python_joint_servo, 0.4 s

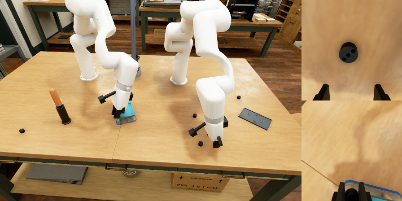R joints 60 28 -20 108 -15 50 108, 497 -19 836, 19 -30 -93, -83 -56 1, 20. L joints -1 31 -9 109 -14 42 -76, 593 454 796, -5 24 -97, -98 -20 0, 64. Camera 1093 190 1427, -76 -5 -64, -7 100 1
right.servo_j([1.053, 0.492, -0.345, 1.893, -0.265, 0.869, 1.893])
right.gripper.move(0.020)
left.servo_j([-0.013, 0.541, -0.154, 1.908, -0.250, 0.728, -1.327])
left.gripper.move(0.064)

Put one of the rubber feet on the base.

right.servo_j([1.053, 0.497, -0.331, 1.899, -0.258, 0.835, 1.893])
right.gripper.move(0.000)
